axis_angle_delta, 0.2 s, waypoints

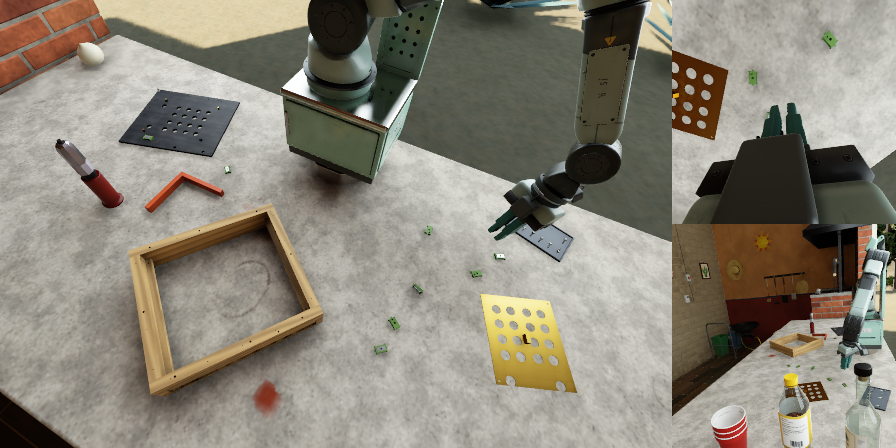R 102 436 84, 18 -20 -96, -62 -78 4, 11. Camera 604 231 644, -51 -19 -84, -44 89 6

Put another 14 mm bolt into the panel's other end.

position: -5.8 7.2 -2.0; rotation: -0.04 -0.30 0.95 11.2
